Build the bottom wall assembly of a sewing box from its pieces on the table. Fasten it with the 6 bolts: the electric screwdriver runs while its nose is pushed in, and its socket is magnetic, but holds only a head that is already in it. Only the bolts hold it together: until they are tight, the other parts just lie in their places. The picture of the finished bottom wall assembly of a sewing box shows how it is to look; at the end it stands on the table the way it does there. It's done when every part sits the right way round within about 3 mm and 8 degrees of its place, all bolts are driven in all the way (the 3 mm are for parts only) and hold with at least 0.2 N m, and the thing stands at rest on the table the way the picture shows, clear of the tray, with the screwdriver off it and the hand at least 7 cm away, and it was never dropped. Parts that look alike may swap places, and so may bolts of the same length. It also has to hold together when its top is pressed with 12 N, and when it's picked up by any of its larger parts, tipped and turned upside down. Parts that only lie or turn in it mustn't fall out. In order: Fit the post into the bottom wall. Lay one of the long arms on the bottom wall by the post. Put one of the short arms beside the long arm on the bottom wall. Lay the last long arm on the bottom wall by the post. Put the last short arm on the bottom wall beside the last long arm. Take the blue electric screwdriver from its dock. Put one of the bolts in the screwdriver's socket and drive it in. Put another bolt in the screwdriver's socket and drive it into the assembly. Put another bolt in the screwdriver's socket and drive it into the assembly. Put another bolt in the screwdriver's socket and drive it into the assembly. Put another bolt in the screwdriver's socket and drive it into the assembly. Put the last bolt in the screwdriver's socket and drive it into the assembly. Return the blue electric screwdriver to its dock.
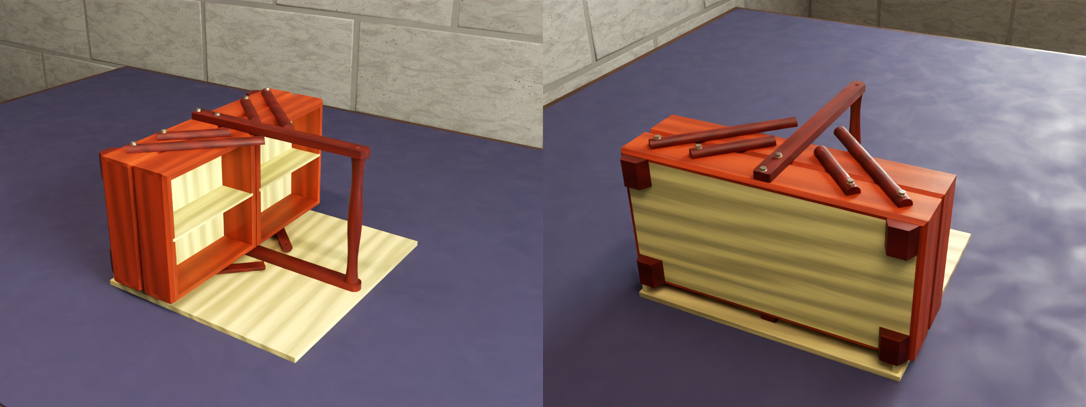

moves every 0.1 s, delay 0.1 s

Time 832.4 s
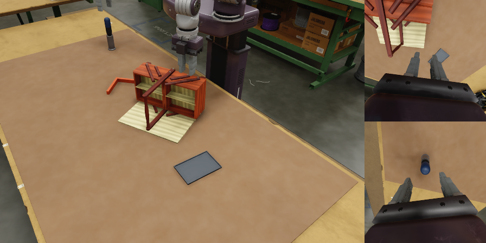C540 R389638665499600500456500410070e434531644 L504628473500600500586500449030e522511503

done
